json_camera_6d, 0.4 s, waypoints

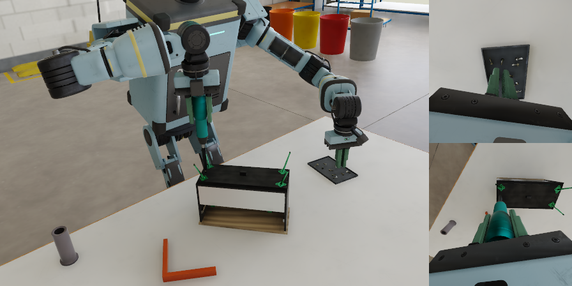R -37 -66 956, 7 88 46, 100 -7 -1, 36. L 429 70 1231, 7 88 47, -99 13 -8, 8. Base. Camera 716, -7 -88 -48
{"right": {"position": [-0.037, -0.066, 0.956], "rotation": [-0.021, -0.461, 0.887, 0.997, -0.072, -0.014], "gripper": 0.036}, "left": {"position": [0.429, 0.070, 1.231], "rotation": [0.132, 0.462, -0.877, -0.989, 0.127, -0.082], "gripper": 0.008}, "base": [0.000, 0.000, 0.000]}

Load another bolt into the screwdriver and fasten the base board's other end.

{"right": {"position": [-0.036, -0.060, 0.960], "rotation": [-0.021, -0.464, 0.886, 0.997, -0.071, -0.013], "gripper": 0.000}, "left": {"position": [0.430, 0.080, 1.230], "rotation": [0.132, 0.466, -0.875, -0.989, 0.126, -0.082], "gripper": 0.009}, "base": [0.000, 0.000, 0.000]}
